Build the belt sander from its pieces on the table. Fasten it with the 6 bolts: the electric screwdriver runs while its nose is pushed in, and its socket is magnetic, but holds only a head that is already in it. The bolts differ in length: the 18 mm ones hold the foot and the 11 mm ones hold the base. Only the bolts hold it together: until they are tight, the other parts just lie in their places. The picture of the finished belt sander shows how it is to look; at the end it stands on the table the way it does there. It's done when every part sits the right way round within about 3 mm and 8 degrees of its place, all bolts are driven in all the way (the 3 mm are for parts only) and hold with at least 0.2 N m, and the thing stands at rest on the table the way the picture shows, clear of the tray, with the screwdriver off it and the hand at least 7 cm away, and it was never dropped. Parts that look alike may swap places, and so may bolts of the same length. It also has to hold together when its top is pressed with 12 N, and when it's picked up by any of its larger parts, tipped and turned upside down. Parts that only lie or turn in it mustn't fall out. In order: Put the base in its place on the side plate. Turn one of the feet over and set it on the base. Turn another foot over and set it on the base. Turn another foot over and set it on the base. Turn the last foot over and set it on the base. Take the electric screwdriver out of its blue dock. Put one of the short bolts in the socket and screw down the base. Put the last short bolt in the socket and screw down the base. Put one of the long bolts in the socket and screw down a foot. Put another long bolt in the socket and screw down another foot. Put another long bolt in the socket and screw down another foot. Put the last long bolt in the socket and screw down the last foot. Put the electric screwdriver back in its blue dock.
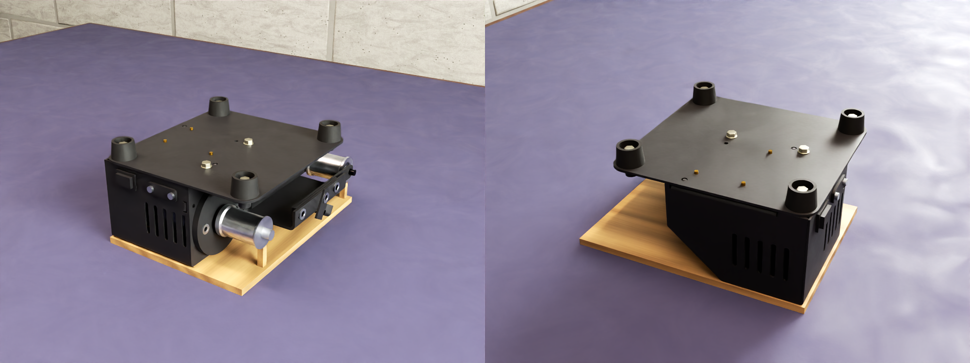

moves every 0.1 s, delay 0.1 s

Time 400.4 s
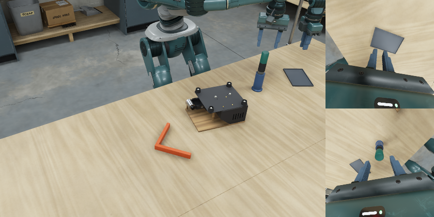C539 R606643533500600501403500526057e531598531 L660663564500600501509501400016e655608639

hold
hold
hold
hold
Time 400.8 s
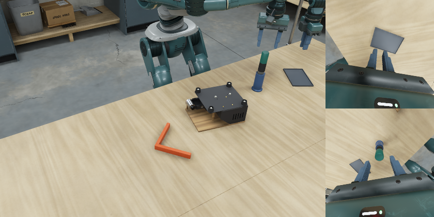C539 R606643533500600500403500526057e531598531 L660663564500600501509501400016e655608639

hold
hold
hold
hold
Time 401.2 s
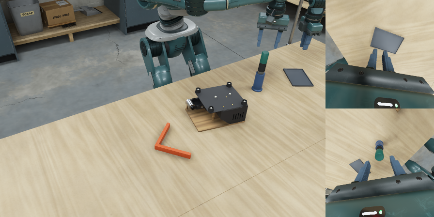C539 R606643533500600500403500526057e531598531 L660663564500600501509501400016e655608639

done
